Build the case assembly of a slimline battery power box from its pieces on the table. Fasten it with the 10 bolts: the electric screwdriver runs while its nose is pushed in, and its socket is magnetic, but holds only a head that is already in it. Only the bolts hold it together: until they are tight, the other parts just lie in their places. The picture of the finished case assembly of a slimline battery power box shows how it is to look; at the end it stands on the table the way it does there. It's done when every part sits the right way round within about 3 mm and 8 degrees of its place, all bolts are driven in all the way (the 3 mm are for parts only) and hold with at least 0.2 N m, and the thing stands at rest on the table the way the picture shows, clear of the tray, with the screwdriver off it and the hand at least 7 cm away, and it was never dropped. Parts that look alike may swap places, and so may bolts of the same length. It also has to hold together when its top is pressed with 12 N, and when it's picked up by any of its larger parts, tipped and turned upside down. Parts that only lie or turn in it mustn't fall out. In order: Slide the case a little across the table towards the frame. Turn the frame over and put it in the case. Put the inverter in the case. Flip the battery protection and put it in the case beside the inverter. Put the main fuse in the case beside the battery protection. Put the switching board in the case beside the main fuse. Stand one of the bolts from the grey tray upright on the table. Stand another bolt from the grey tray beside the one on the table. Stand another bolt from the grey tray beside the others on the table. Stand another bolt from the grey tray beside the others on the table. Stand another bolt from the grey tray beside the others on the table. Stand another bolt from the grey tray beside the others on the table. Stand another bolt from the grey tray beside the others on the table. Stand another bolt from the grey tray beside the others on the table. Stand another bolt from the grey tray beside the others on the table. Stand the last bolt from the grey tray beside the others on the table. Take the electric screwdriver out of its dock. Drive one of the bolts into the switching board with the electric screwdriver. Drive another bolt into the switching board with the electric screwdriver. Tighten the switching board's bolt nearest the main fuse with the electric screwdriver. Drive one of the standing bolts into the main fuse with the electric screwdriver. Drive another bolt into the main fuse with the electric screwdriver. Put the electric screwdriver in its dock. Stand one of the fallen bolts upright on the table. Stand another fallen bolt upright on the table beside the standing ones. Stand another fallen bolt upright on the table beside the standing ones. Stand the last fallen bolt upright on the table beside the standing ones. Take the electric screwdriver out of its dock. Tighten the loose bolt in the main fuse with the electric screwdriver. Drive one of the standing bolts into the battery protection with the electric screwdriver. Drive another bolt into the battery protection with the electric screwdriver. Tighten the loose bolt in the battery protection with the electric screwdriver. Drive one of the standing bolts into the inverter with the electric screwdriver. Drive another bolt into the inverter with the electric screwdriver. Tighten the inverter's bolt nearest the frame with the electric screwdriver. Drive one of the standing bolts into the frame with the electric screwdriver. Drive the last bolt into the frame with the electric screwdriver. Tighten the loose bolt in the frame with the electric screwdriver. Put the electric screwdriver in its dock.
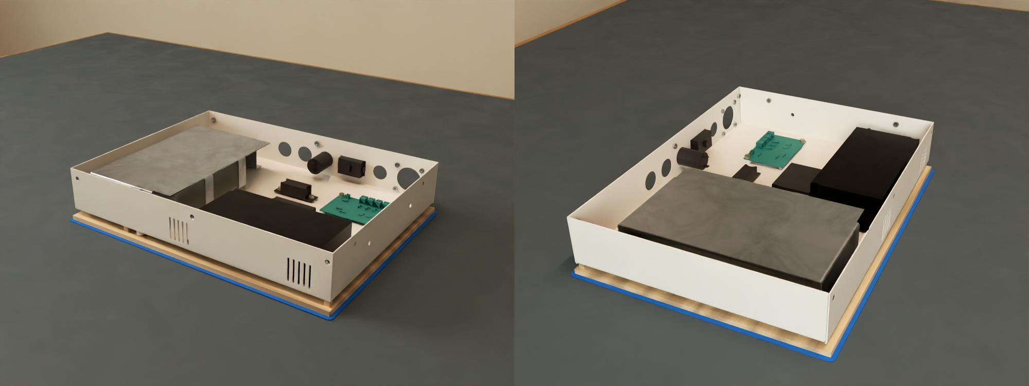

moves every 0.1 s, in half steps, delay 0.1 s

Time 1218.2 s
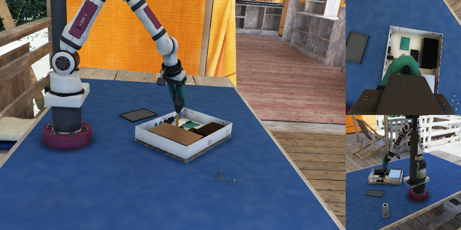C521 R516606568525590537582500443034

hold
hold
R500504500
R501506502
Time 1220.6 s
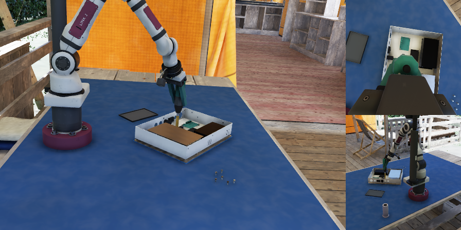C521 R516607568525590537582500443034

R501506502
R502506499
hold
hold
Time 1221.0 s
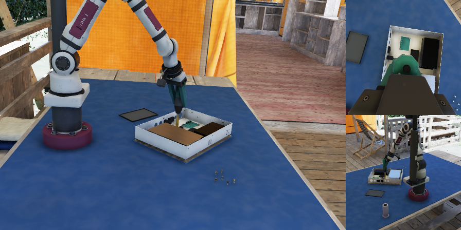C521 R516607568524590537582501443034

hold
hold
R501504502
hold
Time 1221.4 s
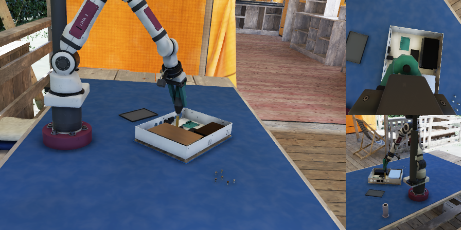C521 R516607568525590537582501443034

hold
hold
hold
hold
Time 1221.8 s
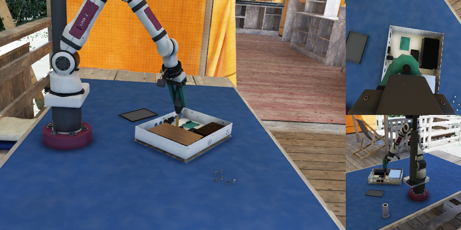C521 R516607568524590537582501443034

R500504500
hold
hold
hold
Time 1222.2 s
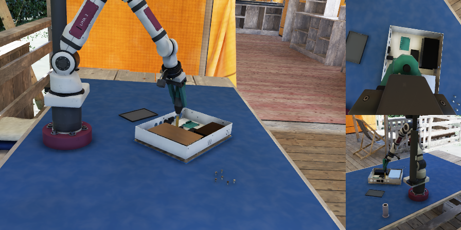C521 R516607568525590537582500443034

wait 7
R500500500
R500498500
R500498500
R500498500
R500496500
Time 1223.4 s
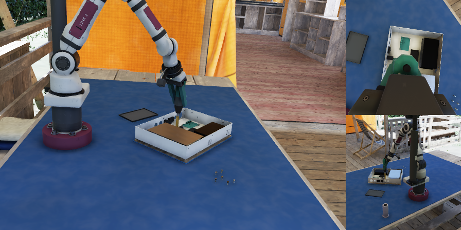C521 R516607568525590537582500443034

R500494500
R500492500
R499488498
R500484500
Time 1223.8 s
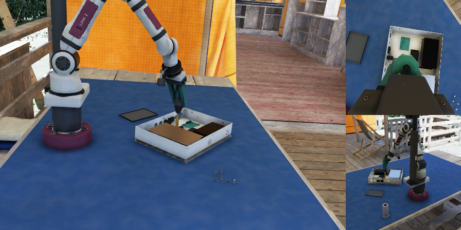C521 R516606568525590536582500443034

R500484500
R500484500
R500486500
R500490500
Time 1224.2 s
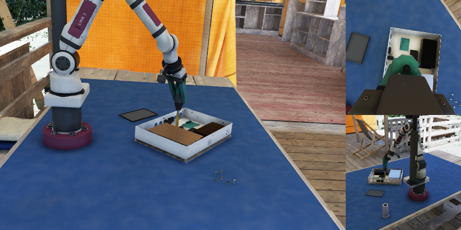C521 R516603568525590536582500443034

R500492500
hold
hold
hold
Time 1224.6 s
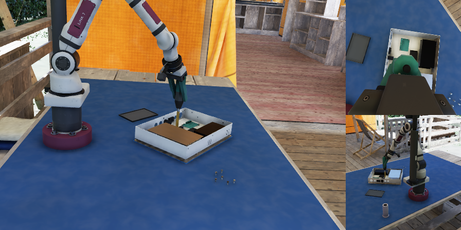C521 R516602568525590536582500443034

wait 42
R500496500
R500492500
R503480496500502500500
R511460490500506500500
R528448476500512500500
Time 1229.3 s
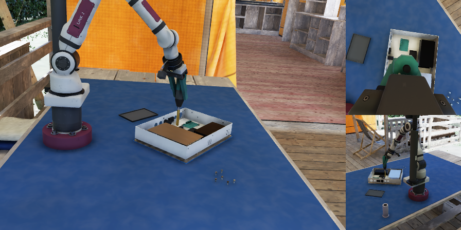C521 R516599567525590536582500442034

R549446456500524500500
R563454440498532501500
R569466430498536501500
R567478420499538498500
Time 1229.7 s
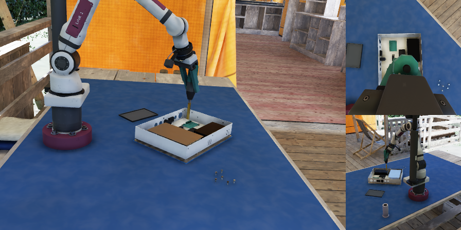C521 R527589556530591530569501428034

R560484412499538498500
R555490406499538498500
R553496402499538498500
R548502403499538498500
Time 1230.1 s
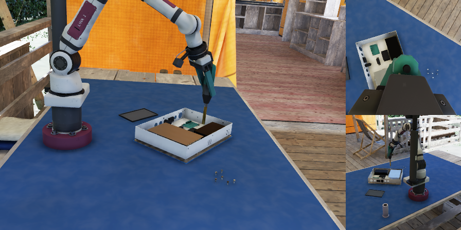C521 R540586537537590520546501411034

R541506402498536496500
R536510400498536496500
R530512398499536498500
R525514397499534498500
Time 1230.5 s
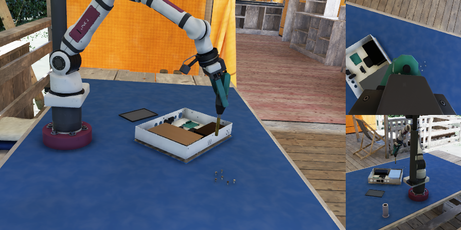C521 R549588515542590509520501402034

R524518395499532498500
R521524397499532498500
R513532400496532497500
R509540414498528496500
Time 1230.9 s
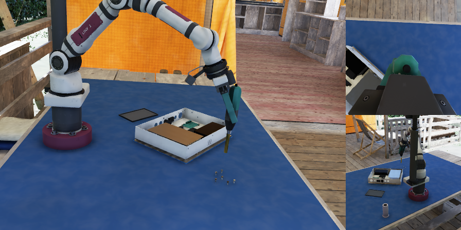C521 R553594490544590497493500400034

R505548432499520498500
R502546456499512498500
R499534480497506499500
R497522495
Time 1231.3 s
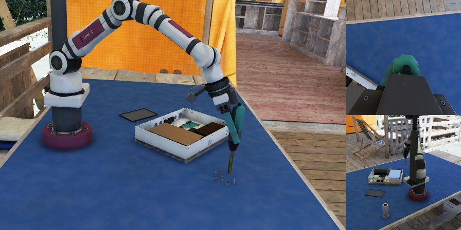C521 R554602480544589493483500401034

hold
hold
R500498500
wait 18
R500500500
R501510502
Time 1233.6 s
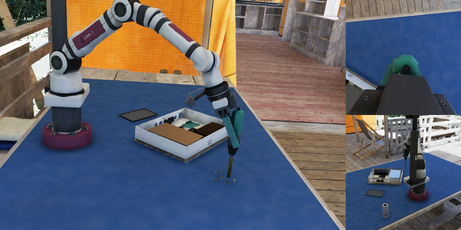C521 R554604480544590492483500402034

R501520502
R501514502
hold
hold
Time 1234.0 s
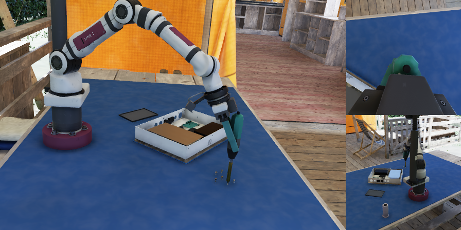C521 R554608480544589492483500401034

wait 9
R499498498
hold
R500498500
hold
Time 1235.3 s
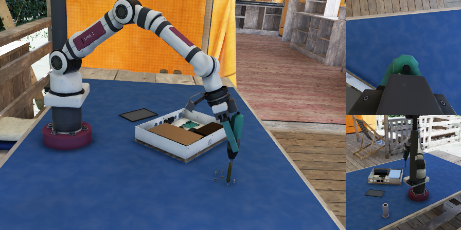C521 R554608480544590492483500402034

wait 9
R500500500
R500502500
hold
hold
hold
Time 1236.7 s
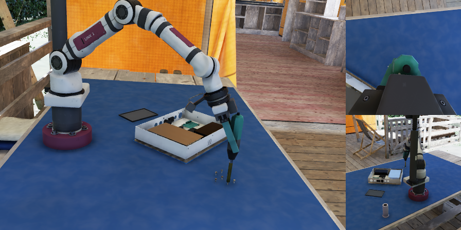C521 R554608480544589492483500402034

hold
hold
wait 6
R500500500
hold
